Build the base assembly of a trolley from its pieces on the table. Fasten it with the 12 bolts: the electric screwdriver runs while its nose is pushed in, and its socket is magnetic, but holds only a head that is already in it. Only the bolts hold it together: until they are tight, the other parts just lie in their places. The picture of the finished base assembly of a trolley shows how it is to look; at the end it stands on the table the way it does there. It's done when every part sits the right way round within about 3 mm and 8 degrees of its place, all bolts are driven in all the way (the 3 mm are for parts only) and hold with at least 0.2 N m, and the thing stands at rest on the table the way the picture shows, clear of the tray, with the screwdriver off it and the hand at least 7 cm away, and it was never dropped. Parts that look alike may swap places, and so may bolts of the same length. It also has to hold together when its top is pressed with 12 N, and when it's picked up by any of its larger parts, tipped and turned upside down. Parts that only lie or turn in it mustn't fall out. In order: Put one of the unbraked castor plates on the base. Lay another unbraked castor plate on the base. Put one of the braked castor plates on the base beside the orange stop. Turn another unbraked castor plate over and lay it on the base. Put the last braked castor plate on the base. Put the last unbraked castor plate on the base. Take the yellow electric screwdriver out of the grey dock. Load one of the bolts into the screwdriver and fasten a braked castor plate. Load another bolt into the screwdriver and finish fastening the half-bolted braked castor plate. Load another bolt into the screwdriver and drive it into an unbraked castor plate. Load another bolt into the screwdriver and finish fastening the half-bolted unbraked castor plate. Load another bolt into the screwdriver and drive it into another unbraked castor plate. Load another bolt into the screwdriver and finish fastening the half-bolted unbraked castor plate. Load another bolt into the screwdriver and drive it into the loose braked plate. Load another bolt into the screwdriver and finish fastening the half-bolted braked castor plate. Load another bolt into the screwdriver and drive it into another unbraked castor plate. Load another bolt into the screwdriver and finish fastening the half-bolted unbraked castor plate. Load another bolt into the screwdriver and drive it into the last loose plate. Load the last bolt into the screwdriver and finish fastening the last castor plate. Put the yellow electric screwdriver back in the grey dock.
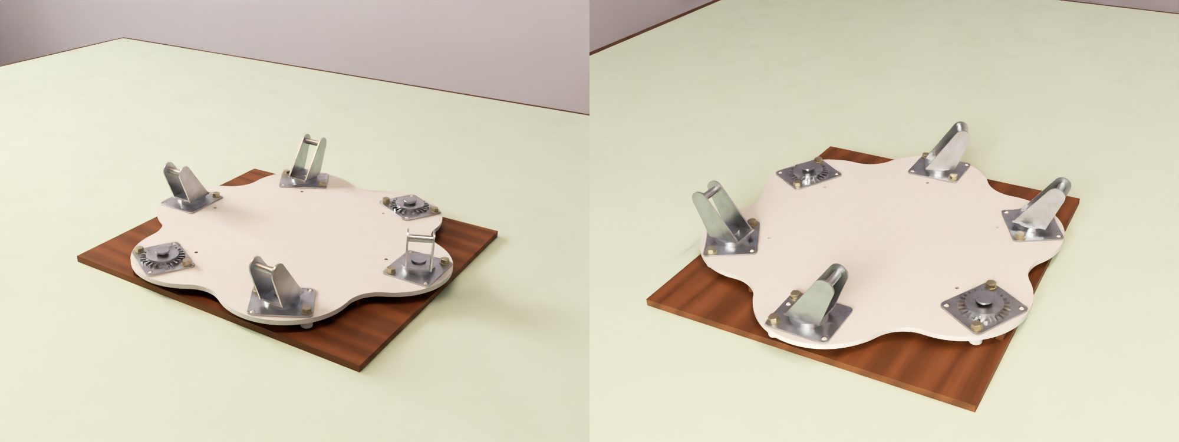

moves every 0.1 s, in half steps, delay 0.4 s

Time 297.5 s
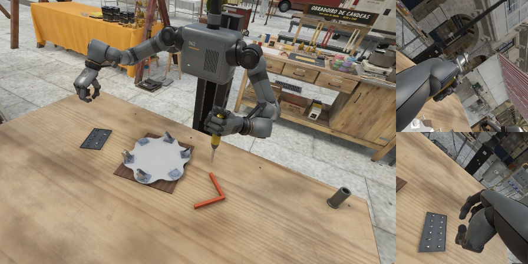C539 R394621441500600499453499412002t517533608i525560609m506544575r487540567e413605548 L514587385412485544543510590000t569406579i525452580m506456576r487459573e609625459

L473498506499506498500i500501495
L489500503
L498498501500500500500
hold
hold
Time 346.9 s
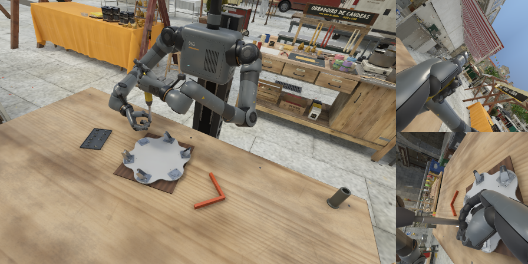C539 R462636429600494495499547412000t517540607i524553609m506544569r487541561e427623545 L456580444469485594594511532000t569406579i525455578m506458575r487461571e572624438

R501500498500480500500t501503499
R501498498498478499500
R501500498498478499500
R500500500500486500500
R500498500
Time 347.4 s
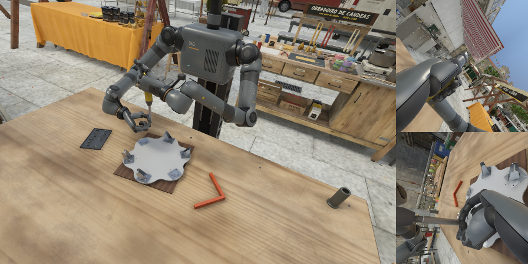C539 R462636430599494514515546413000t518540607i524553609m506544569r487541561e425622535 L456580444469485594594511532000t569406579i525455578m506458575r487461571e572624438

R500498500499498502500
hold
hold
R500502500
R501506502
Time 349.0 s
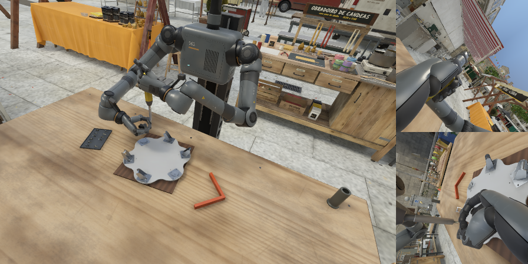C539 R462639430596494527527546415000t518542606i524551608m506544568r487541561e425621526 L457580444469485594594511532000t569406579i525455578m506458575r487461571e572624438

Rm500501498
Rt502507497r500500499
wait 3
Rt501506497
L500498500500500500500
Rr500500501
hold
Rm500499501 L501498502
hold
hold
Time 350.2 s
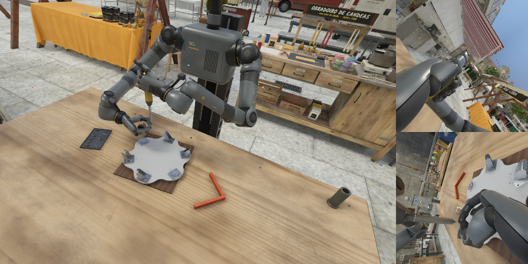C539 R462639430596494527527546415000t517543607i524550608m506545564r486543557e425621526 L456580444469485594594511532000t569406579i525455578m506458575r487461571e572624438

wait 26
R496502501t502505498i500495497
R482512497t501501499i500499498m500500503r500499503
R463522491499500504500t501497500i500502500m500500506r500499505
R441526488496500513500t501490501i501509501m500501507r500497507
R426522490492500527500m500500506r500498507 L498498499
R418510496487498542500m500499505 L493492496
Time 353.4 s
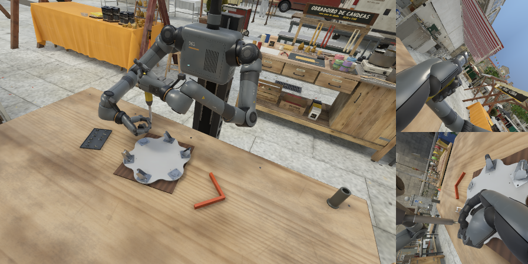C539 R461639430596494527527546415000t517543607i524550608m506544565r486543558e425621525 L457580444469485594594511532000t569406579i525455577m506458575r487461571e572624438

R418500500484498552500m500499503 L483496493498500501500
R425494500483498555500 L471522485499502504500
R431494500483498555500 L465550479
R437494502483498555500 L465564479499502502500r500499495
R445494502483498555500 L472568483499500504500
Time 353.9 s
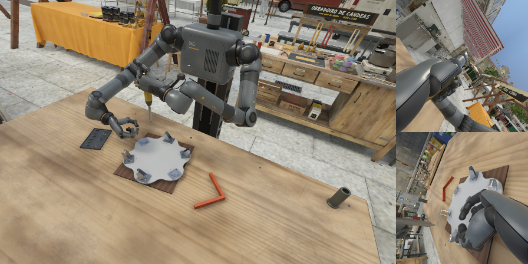C539 R445645427595515527518545412001t518534608i525559609m506544574r487540566e421616521 L456580443469484594594511532000t569406579i525455577m506458575r487461571e571624438

R453494502483498555500 L486570492
R460496502484498554500 L496568499498500499500i500501495
R463496503484498554500 L500558500
R465498504481498555500 L502548501
R470498503481498555500 L502534501m500499494r500499495
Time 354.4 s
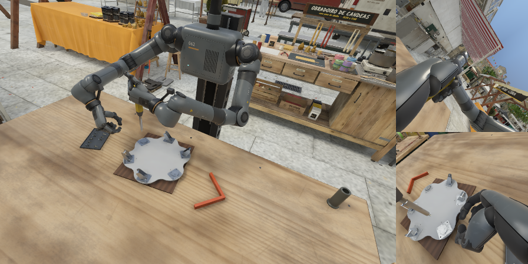C539 R425646427573565522498534406001t518533608i525559609m506544575r487540567e413607526 L447593438471483594594514531000t569406579i525456577m506458575r487461571e562625441

R474500504482498551500 L501522502
R479498502485500543500 L500510500
R483500501487500536500 L500502500m500499494
R487502500492500525500 Lr500499495
R493502502495500515500
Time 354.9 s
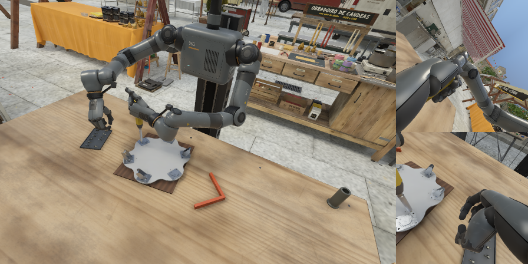C539 R413646427530595510487514402001t518533608i525559609m506544575r487540567e410602536 L447608438471483594594514531000t569406579i525456577m506458575r487461571e561628445

hold
Lm500499494
hold
hold
hold
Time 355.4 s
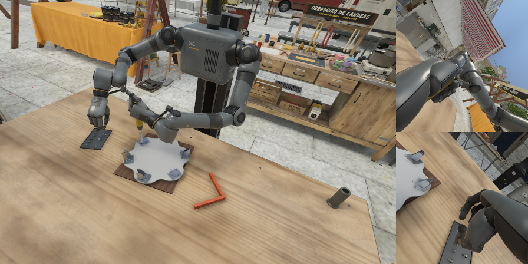C539 R408646427500600500486500401001t518533608i525559609m506544575r487540567e410602541 L447610438471483594594514531000t569406579i525456577m506458574r487462570e560628445

Lr500499495
hold
R500500500
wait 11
L500500500e502496492
L498504501e503494489
L498504499
L500504500
Le504496495
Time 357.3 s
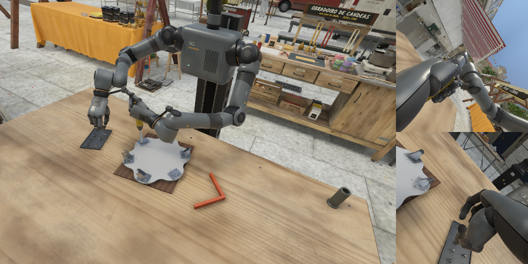C539 R408647427500600499486499401001t518533608i525559609m506544575r487540567e410602542 L447610438471483594594514531000t569406579i525456577m506459574r487462570e561628445

L501502502e505494489
L502502501
hold
L500502500
L500502500
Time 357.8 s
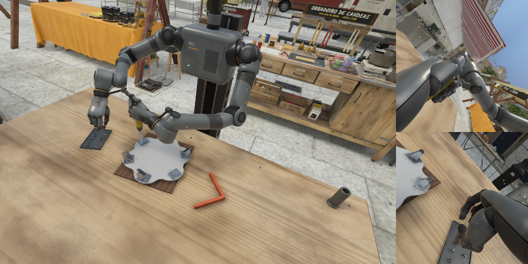C539 R408646427500600499486499401001t518533608i525559609m506544575r487540567e410602542 L446611438471483594594514531000t569406579i525456577m506459574r487462570e561627443

hold
L502500501
hold
hold
hold
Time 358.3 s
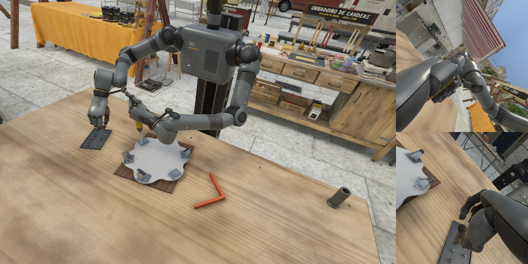C539 R408647427500600499486499401001t518533608i525559609m506544575r487540567e410603542 L446612438471483594594514531000t569406579i525456577m506459574r487462570e561627443

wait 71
L500502500
L500506500
L499506502
L501506502
L502506501m500499494
L500508500
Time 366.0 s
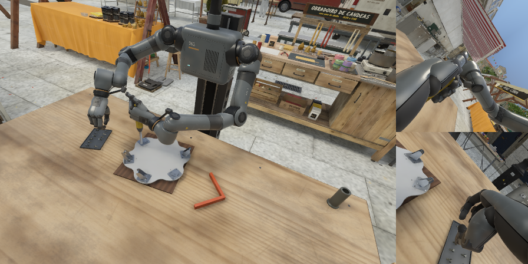C539 R408647427500600499486499401001t518533608i525559609m506544575r487540567e410603542 L446613438471483594594514531000t569406579i525456577m506459574r487462570e561627443

L500508500
L501510498
hold
hold
hold
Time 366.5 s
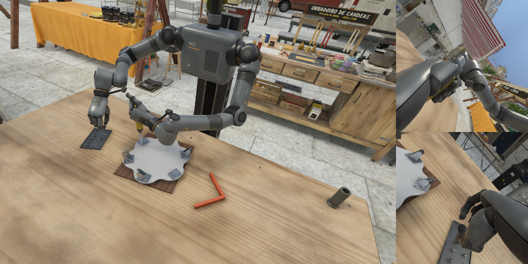C539 R408646427500600499486499401001t518533608i525559609m506544575r487540567e410602542 L446614438471484594594515531000t569406579i525456577m506459574r487462570e561627443

hold
Le487512523
L501508498
L500510500
L501510498
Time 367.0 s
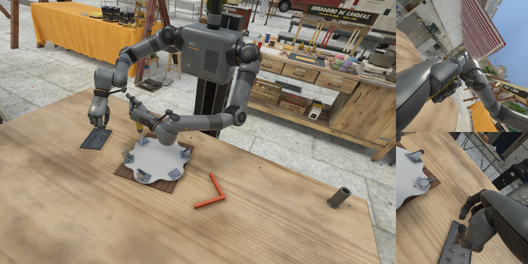C539 R408646427500600499486499401001t518533608i525559609m506544575r487540567e410603542 L446614438471484595594515531000t569406579i525456577m506459574r487462570e561627443

R489504501500508500500 L501510496
R476512503499518498500 L501510498
R463520505496530493500 L499510498
R451526508497540491500 L499512498
R443530510494548492500e515520507
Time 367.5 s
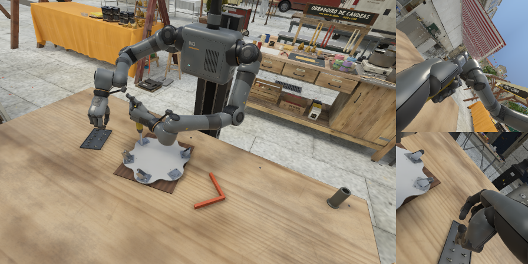C539 R407646427500600499485499401001t518533608i525559609m506544575r487540567e410603542 L446615438471484595594515531000t569406579i525456577m506459574r487462570e559628446

R439534509494552492500
R445536508494548494500
R455536509494540494500 L501512498
R462538507495534496500
R469538505496526499500
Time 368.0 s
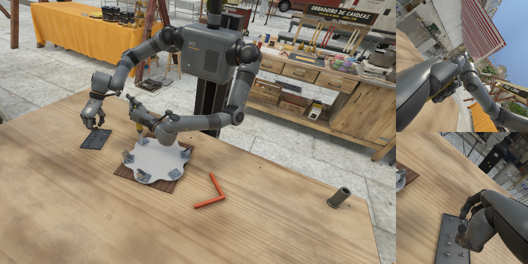C539 R397652429505600495455498410001t518533608i525559609m506544575r487540567e413607543 L446615438471484595594515531000t569406579i525456577m506459574r487462570e559628446

R482536503496516499500 L501510496
R491532501498508499500 L501512496
R498520499
hold
hold
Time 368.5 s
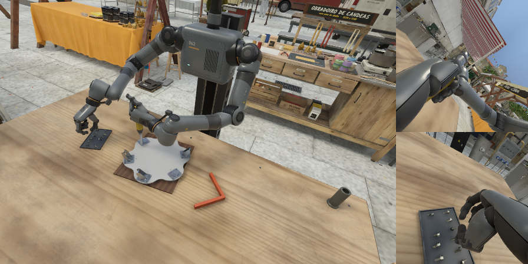C539 R385662431508599487426497432001t518533608i525559609m506544575r487540567e418614543 L446615438471485595594515531000t569406579i525456577m506459574r487462570e559628446

hold
L501512498
hold
hold
hold
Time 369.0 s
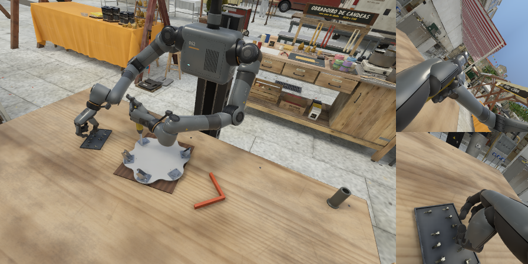C539 R384666431508599486424497435001t518533608i525559609m506544575r487540567e420616542 L446615438471485595594515531000t569406579i525456577m506459574r487462570e559628446

hold
L501512496
hold
Li500501495
hold
